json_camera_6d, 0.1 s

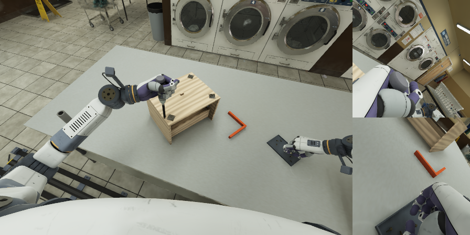R 563 180 709, -6 55 83, -86 -45 24, 2, tips 18 35 106, 18 59 108, 6 43 74, -10 41 66, -22 39 60. L 9 -84 462, 89 36 -27, -45 76 -47, 0, tips 35 -65 102, 20 -39 67, 6 -37 67, -9 -32 63, -22 -31 61. Base. Camera 713, 0 -58 -81
{"right": {"position": [0.563, 0.180, 0.709], "rotation": [-0.513, 0.701, -0.496, -0.857, -0.455, 0.243], "gripper": 0.002, "thumb": [0.018, 0.035, 0.106], "index": [0.018, 0.059, 0.108], "middle": [0.006, 0.043, 0.074], "ring": [-0.010, 0.041, 0.066], "little": [-0.022, 0.039, 0.060]}, "left": {"position": [0.009, -0.084, 0.462], "rotation": [-0.041, -0.539, -0.841, -0.450, 0.762, -0.466], "gripper": 0.000, "thumb": [0.035, -0.065, 0.102], "index": [0.020, -0.039, 0.067], "middle": [0.006, -0.037, 0.067], "ring": [-0.009, -0.032, 0.063], "little": [-0.022, -0.031, 0.061]}, "base": [0.000, 0.000, 0.000]}

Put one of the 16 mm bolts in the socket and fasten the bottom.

{"right": {"position": [0.563, 0.180, 0.709], "rotation": [-0.513, 0.701, -0.496, -0.857, -0.455, 0.243], "gripper": 0.002, "thumb": [0.018, 0.035, 0.106], "index": [0.018, 0.059, 0.108], "middle": [0.006, 0.044, 0.074], "ring": [-0.010, 0.041, 0.066], "little": [-0.022, 0.039, 0.060]}, "left": {"position": [0.009, -0.080, 0.467], "rotation": [-0.037, -0.537, -0.843, -0.450, 0.762, -0.466], "gripper": 0.000, "thumb": [0.033, -0.069, 0.099], "index": [0.022, -0.046, 0.056], "middle": [0.006, -0.045, 0.057], "ring": [-0.010, -0.044, 0.053], "little": [-0.022, -0.039, 0.048]}, "base": [0.000, 0.000, 0.000]}
